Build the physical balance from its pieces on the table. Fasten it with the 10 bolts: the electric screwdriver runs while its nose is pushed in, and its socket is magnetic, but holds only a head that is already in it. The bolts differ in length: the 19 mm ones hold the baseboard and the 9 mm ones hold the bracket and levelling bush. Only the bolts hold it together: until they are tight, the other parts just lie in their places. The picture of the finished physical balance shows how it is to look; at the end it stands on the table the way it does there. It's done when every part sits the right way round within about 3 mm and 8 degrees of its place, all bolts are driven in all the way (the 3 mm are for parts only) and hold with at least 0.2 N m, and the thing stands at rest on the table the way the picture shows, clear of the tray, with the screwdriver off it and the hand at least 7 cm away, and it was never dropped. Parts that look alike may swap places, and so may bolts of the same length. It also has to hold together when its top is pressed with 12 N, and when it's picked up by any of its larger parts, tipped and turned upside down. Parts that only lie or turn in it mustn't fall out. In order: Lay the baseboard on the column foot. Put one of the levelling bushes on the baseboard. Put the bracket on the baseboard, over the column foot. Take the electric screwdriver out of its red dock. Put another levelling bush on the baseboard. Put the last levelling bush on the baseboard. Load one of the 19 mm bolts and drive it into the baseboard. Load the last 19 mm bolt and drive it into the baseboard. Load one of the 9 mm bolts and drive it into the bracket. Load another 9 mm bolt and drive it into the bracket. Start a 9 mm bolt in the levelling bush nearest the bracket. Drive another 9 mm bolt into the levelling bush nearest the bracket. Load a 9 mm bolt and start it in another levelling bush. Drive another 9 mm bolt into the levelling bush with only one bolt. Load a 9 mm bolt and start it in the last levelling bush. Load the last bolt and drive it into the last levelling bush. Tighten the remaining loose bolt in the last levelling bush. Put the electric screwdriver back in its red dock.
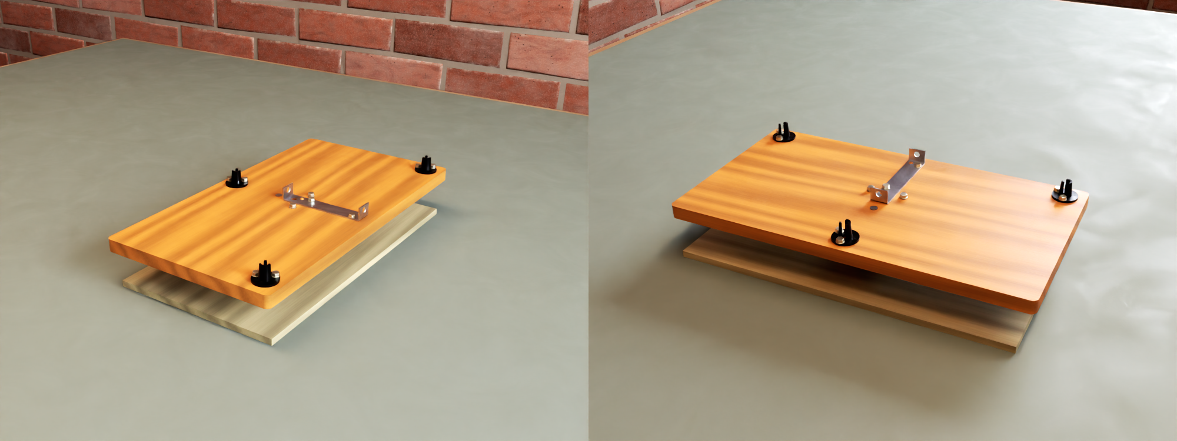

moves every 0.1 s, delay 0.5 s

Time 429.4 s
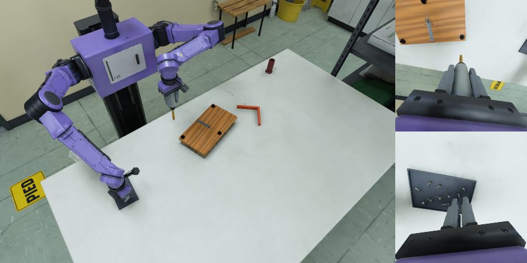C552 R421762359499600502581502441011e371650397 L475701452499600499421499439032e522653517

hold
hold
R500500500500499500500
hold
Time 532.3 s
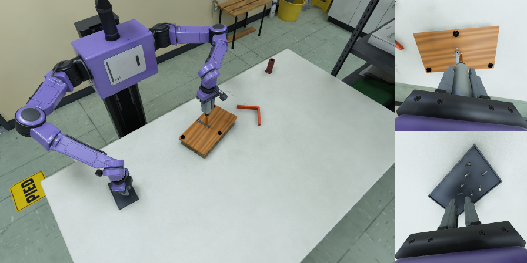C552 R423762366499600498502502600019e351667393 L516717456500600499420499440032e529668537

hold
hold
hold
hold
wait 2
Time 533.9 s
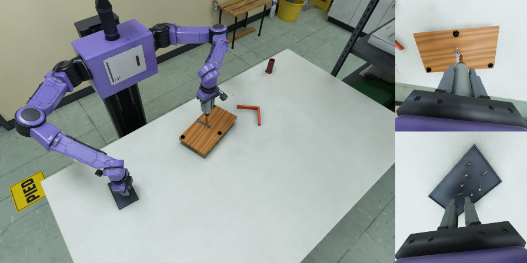C552 R423762366499600498502502600019e351667393 L516717456500600499420499440032e529668537

hold
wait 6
R497503500500501500500 L499500500
R492508501500503500500 L499502500
R489512501500504500500 L498503499
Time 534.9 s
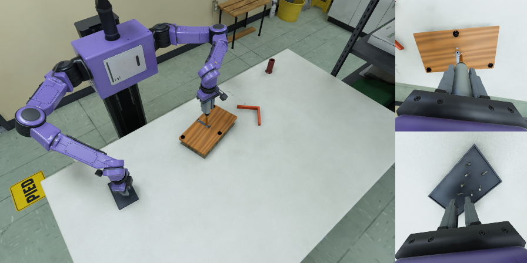C552 R423762366499600498502502600019e351667393 L516717456500600499420499440032e529668537

R490513500 L498503499
R493511500500502500500 L499502500
R497508500 L500502501
R499505500 L500502501
hold
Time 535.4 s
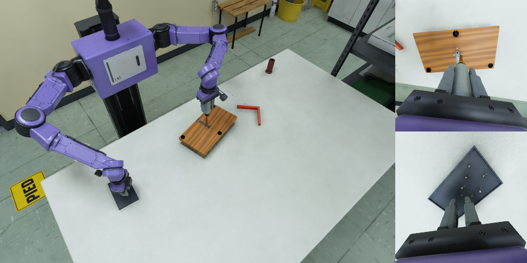C552 R421764366499600498504502600019e350668394 L516717456500600499420499440032e529668536

hold
hold
hold
hold
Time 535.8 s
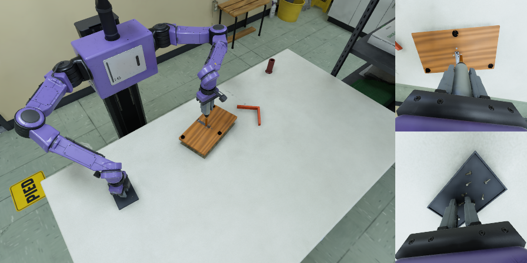C552 R419767366499600498506502600019e350669394 L516719456500600499420499440032e529669536

hold
hold
hold
hold
hold
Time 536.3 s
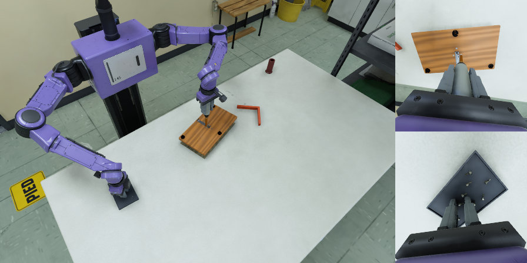C552 R419767366499600498506502600019e350669394 L516719456500600499420499440032e529669536

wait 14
R500500500500500500497
hold
L500500500
R500500501500500500497 L500501500
L500502500
R500500500500500500497
L499501500
L499501500
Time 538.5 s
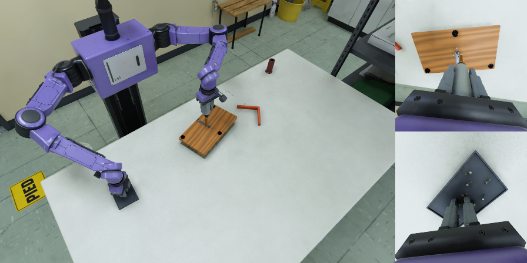C552 R419767366499600498506502600016e350669394 L516719456500600499420499440032e529669536

R500500500500500500496 L499502500
R500500500500500500509 L500502500
L500502500
L500502500
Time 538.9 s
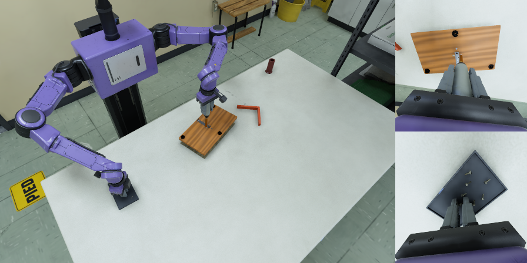C552 R419767366499600498506502600012e350669394 L516720456500600499420499440032e529669536

hold
L500501500
hold
hold
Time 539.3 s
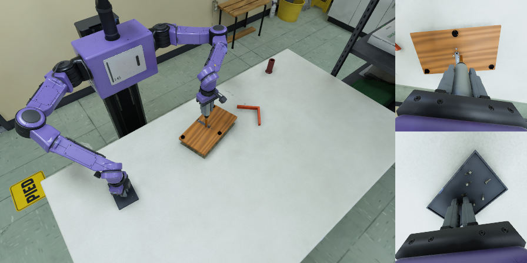C552 R419767366499600498506502600012e350669393 L516721456500600499420500440032e529669536

hold
hold
hold
hold
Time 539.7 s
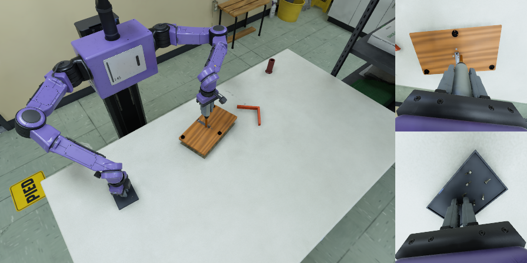C552 R419767366499600498506502600012e350669393 L516721456500600499420500440032e529670536

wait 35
R500499500
R500493501 L499502500
R501486503500502500500 L499503500
R507484514500509500500 L500504500
R514488526500518500500e504491500 L500504500
R520494539500525500500
R521498545500529500500
R521500548501531500500
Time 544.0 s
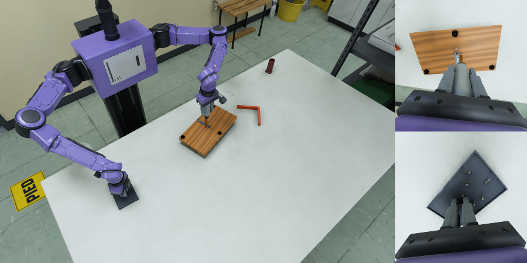C552 R419766366499600498506502600012e350668394 L516721456500600499420500440032e529670536

R520502545501530500500e521492500
R516509534501523500500
R511516522501515500500
R506517510
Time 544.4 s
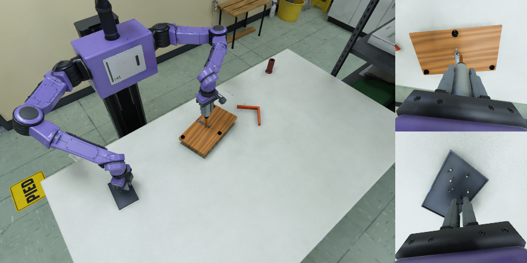C552 R423762374499600498525502597012e351665394 L516722456501600499420500440032e529670536

R503513503500503500500
L500501500
R500502500500500500514 L500499500
R500500500500500500507 L500499500
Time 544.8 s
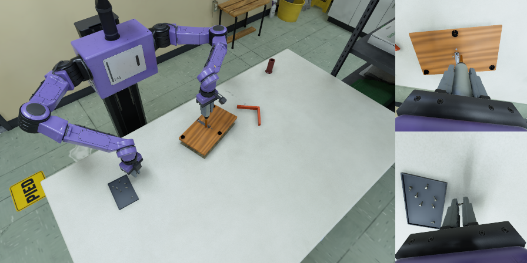C552 R430763390498600499557502582012e358662394 L516722456500600499420500440032e529670536

hold
hold
hold
hold
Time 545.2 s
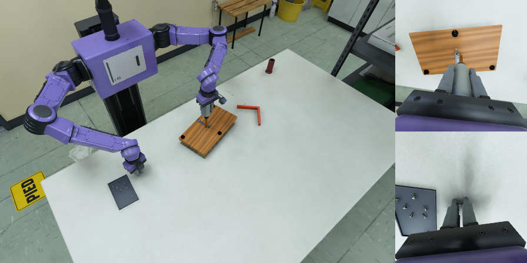C552 R431768392498600499563502578012e362663393 L516722456500600499420500440032e529670536

hold
hold
R500499500500499500497
R500495500500499500496
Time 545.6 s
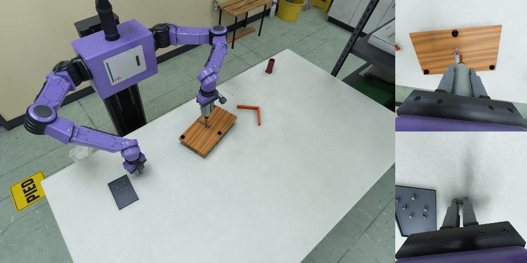C552 R431768392498600499563502578020e362663393 L516722456500600499420500440032e529670536

R500491501500497500500
R500491501500490500497e494499500
R501494501500481500500
R501497501500471500500
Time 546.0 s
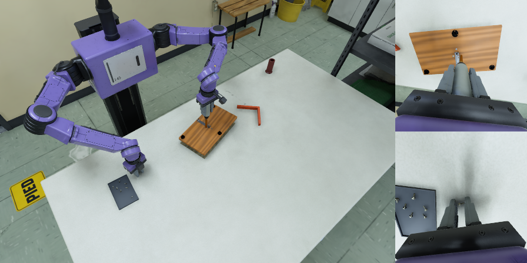C552 R431768392498600499563502578019e362663393 L516722456500600499420500440032e529670536

R502498501500464500500
R502498502500459500500e496507499
R502498502500458500500
R502499502500457500500
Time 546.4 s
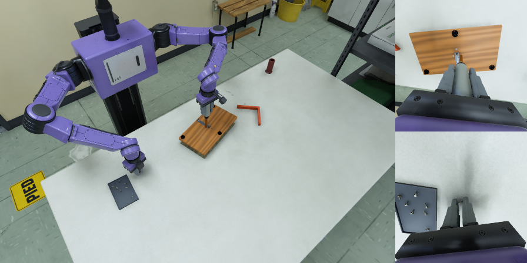C552 R431765392498600499556502583012e361663393 L516722456500600499420500440032e529670536

R502499502500457500500e498506499
R502498502500457500500 Le500503501
R501498502500458500500e497506500
R501498503500460500500
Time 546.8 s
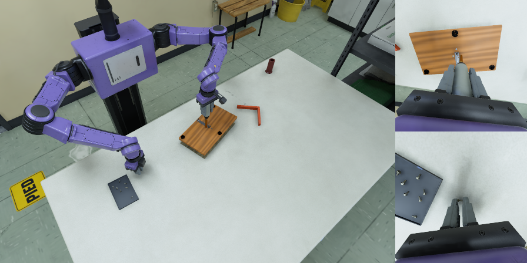C552 R432765393499600498521502598012e360664393 L516722456500600499420500440032e529670536

R503497502500464500500
R502499502500472500500
R501500501500480500500
R500499500500489500500
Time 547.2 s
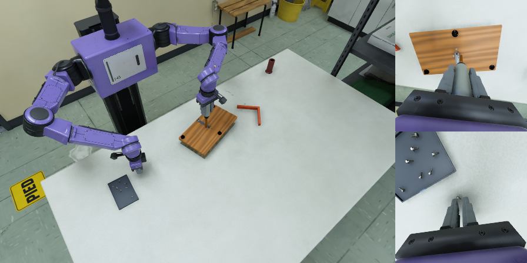C552 R434764394500600498461502592012e358668393 L516722456500600499420500440032e529670536

R500499500500495500500
hold
hold
hold
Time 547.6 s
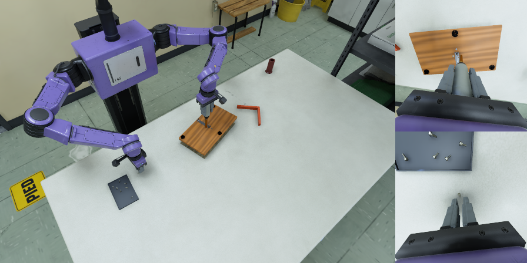C552 R435763395501600498426502568012e359667393 L516722456500600499420500440032e529670536

hold
hold
hold
hold
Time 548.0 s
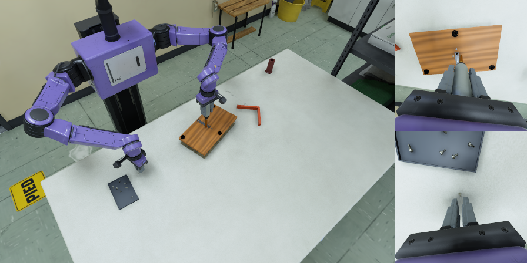C552 R435763395501600498422502562012e359667393 L516722456500600499420500440032e529670536

hold
hold
hold
hold
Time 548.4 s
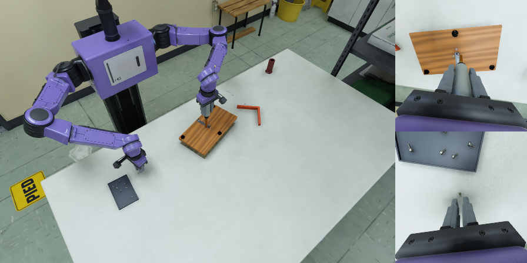C552 R435763395501600498422502562012e359667393 L516722456500600499420500440032e529670536

hold
hold
hold
hold
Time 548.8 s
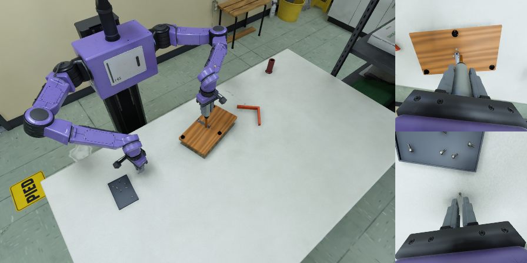C552 R435763395501600498422502562012e359667393 L516722456500600499420500440032e529670536

hold
hold
hold
hold
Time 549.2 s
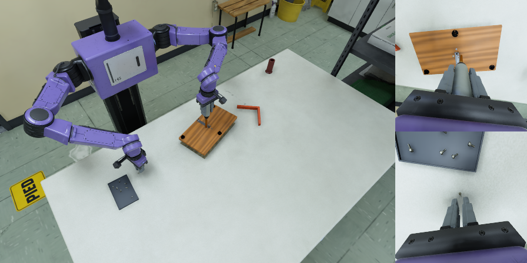C552 R435763395501600498422502562012e359667393 L516722456500600499420500440032e529670536

hold
hold
hold
hold
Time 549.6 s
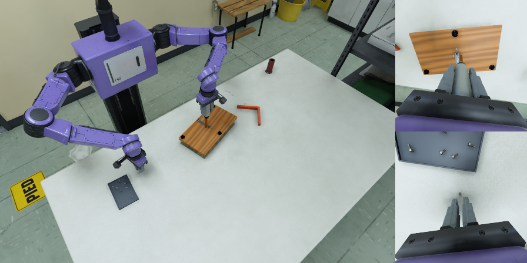C552 R435763395501600498422502562012e359667393 L516722456500600499420500440032e529670536

hold
hold
hold
hold
